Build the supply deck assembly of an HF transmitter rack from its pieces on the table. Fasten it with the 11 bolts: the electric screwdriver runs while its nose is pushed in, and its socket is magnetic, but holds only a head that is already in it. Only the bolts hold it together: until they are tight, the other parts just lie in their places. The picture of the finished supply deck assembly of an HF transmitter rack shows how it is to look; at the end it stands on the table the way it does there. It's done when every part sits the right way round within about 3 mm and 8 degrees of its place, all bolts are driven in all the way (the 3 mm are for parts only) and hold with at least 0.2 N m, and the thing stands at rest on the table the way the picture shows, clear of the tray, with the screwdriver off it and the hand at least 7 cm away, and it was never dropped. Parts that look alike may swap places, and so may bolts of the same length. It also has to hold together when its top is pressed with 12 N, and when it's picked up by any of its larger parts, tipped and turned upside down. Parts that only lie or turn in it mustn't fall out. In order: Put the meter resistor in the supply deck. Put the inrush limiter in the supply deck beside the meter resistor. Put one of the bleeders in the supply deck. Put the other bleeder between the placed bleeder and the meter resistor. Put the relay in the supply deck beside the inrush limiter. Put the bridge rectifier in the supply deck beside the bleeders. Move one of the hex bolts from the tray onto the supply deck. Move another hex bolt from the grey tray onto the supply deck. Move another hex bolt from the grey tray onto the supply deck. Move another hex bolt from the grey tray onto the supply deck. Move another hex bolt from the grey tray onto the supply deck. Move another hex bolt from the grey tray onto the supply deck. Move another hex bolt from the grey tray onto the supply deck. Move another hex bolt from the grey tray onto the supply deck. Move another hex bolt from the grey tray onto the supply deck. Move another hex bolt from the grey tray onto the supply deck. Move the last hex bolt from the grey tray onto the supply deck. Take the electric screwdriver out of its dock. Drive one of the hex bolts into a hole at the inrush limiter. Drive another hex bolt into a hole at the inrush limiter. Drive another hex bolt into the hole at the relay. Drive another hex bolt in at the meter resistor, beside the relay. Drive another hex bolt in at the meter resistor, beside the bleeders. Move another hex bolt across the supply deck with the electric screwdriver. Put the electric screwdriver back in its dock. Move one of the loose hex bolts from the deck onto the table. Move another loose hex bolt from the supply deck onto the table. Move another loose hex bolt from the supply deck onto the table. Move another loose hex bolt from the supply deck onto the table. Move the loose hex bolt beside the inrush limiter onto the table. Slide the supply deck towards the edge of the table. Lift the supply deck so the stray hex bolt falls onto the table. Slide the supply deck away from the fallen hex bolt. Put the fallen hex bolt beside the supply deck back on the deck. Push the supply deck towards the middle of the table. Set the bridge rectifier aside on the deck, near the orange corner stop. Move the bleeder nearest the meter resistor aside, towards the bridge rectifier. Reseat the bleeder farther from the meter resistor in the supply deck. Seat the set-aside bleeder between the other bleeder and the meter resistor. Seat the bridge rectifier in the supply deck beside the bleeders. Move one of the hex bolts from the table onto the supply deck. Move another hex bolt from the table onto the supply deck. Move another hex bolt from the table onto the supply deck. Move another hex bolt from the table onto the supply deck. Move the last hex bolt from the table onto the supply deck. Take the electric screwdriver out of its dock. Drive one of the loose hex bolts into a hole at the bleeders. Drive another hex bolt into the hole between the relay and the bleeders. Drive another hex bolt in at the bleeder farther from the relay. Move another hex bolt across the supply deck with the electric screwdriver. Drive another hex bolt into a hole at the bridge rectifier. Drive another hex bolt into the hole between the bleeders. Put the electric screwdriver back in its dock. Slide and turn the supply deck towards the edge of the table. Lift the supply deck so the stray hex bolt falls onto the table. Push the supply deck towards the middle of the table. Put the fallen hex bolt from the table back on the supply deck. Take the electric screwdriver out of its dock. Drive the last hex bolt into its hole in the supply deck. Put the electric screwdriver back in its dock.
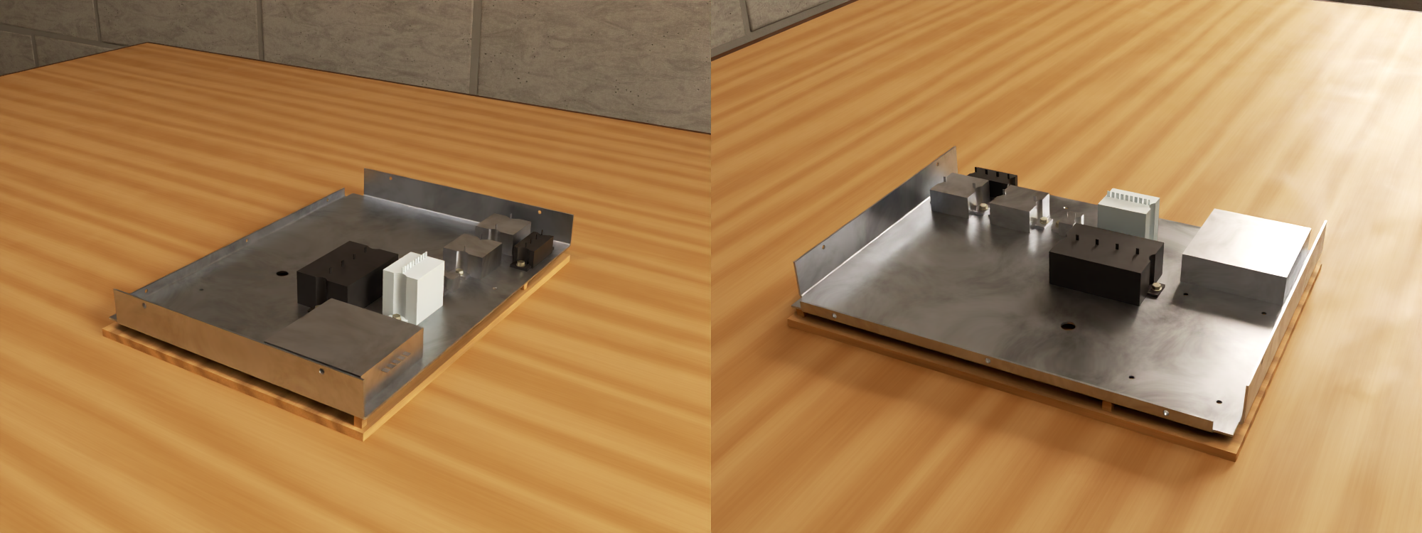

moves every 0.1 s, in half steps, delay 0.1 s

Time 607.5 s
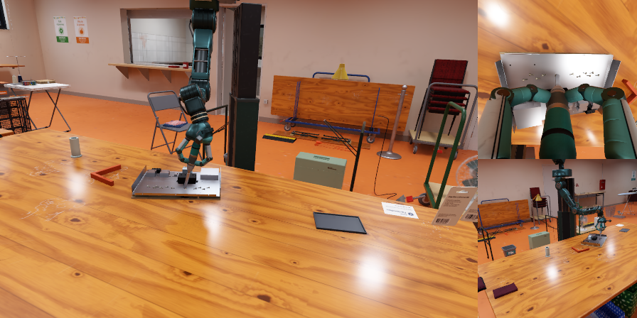C520 R464598499475597498414479546024t500480636i518511636m483510636e461543573

R497500500486556499500i476493481m522490482
R492498499491536492500i476493481m523490481
R483498498497514484500i476493481m523489481
R477496498501502479500i476493481m522490481
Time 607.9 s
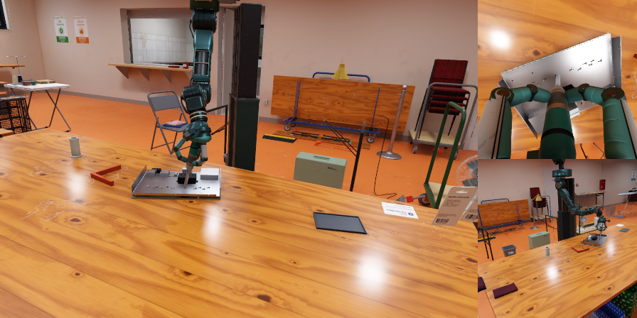C520 R463597498480598499432487572024t500480636i518511636m483510636e462545577

R475498498501498476500i476493481m522490482
R475500498501498476500i476493481m522490482
R477500498502500477500i476493481m522490482
R486502499501500486500i476493481m522490482
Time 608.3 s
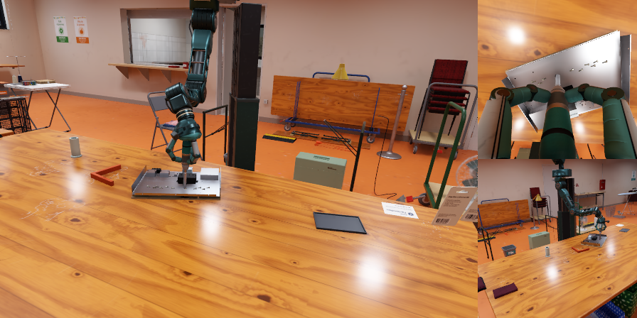C520 R458597498497600499431498572024t500480636i518511636m483510636e456545577

Ri476493481m522490481
Rt500509494i476493481m522490482
Ri476493481m522490482
Ri476493481m522490482
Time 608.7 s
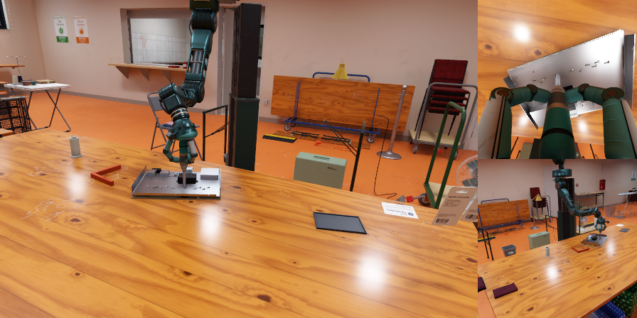C520 R457597498501600500431501572024t500480636i518511636m483510636e454544576

Ri476493481m522490482
Ri476493481m522490482
Ri476493481m522490482
R501502502500490500500i476493481m522490482
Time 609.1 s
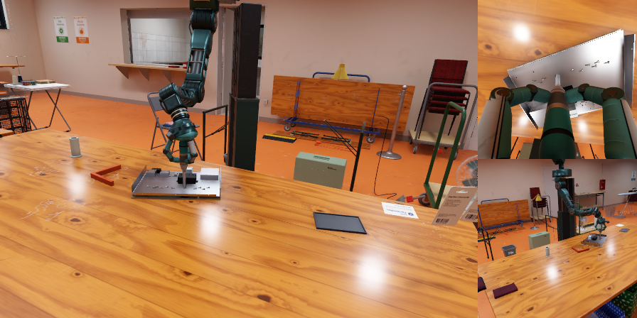C520 R457597498501600500431501572024t500480636i518511636m483510636e454544576

R501504502500472500500i476493481m522490482
R500504500500456500500i476493481m523490481
R500504500500450500500i476493482m522490482
R500504500500468500500i476493481m522490482
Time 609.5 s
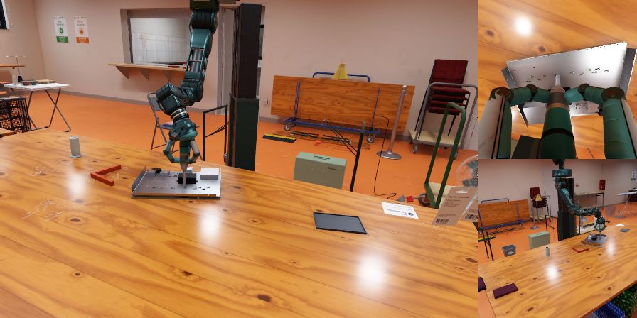C520 R457597498501600500417501555024t500480636i518511636m483510636e453543573

R500502500500506500500i476493481m522490482
R500502500500536500500i476493481m522490482
R500502500500548500500i476493481m522490482
R500500500498542501500i476493481m523489481
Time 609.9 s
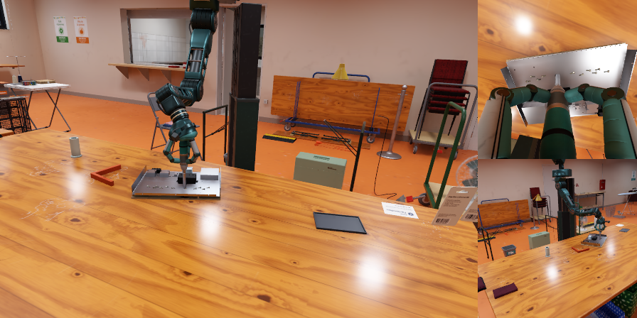C520 R457597498501600500421501561024t500480636i518511636m483510636e453543573

R500500500498522501500i476493482m522490482
Ri476493481m522490482
Ri476493481m522490482
R500500500500500500500i476493482m522490482
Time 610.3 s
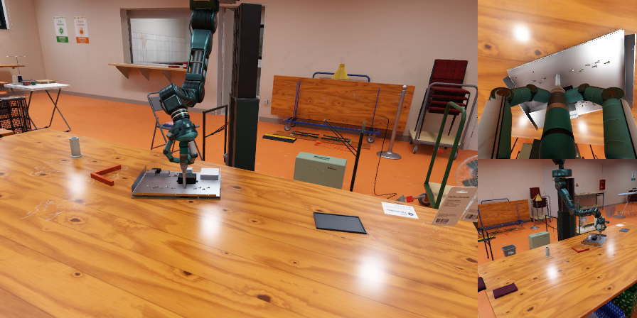C520 R457597498501600499431501572024t500480636i518511636m483510636e454544576

Ri476493481m522490482
Ri476493482m522490482
R500498500i476493482m522490482
Ri476493482m522490482
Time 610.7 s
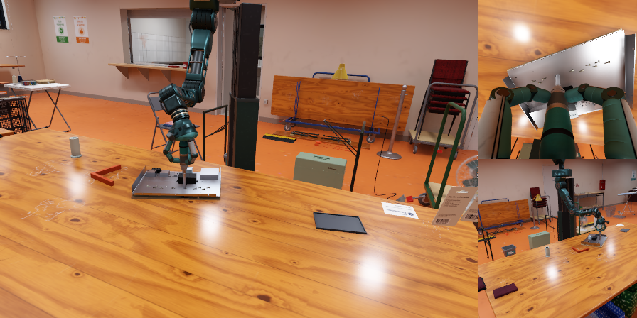C520 R457597498501600500431501572024t500480636i518511636m483510636e454544576

R500492500i476493481m522489481
R501484502i476493482m522489482
R500476503i476493482m522490482
R497468505i476493482m522490482
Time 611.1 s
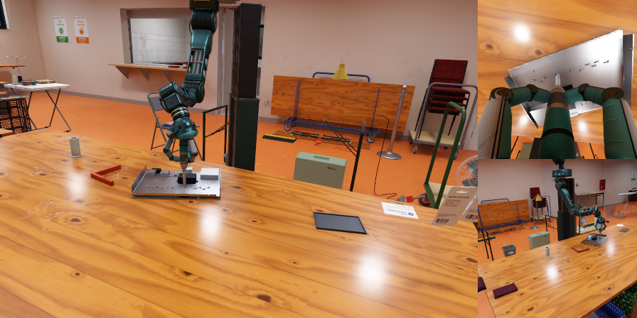C520 R457595498501600500431501572024t500480636i518511636m483510636e454544576

R490462513i476493481m522489481
R482462528i476493481m522489481
R476472543i476493482m522490482
R471484553i476493482m522490482
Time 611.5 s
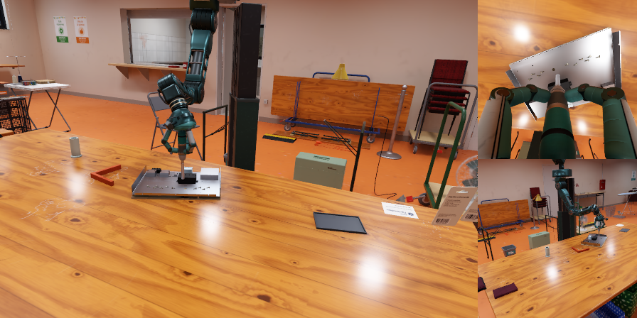C520 R455588502501600499431501572024t500480636i518511636m483510636e453545578

R471498553i476493482m522489482
R475508545i476493481m522489481
R480514532i476493481m522489481
R487512516i476493482m522489482
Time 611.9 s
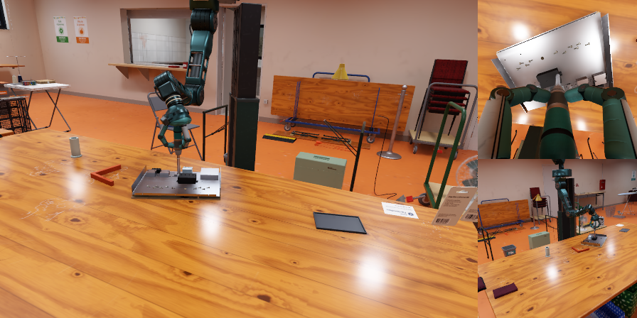C520 R449588513501600499431502572024t500480636i518511636m483510636e452549586

R494508505i476493482m522490482
R497504500i476493482m522489482
Ri476493481m522489481
Ri476493481m522489481
